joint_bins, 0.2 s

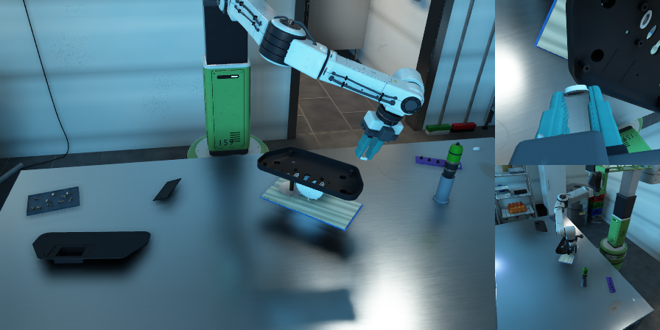R joints -5 86 -109 67 -83 90 -108, 728 312 184, -15 -29 -94, 3 -96 29, 24. Torso joints 494. Base. Camera 1741 -161 844, -83 12 -55, 14 99 0

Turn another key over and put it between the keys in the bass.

141 127 127 133 130 134 78 58 128 128 128 128
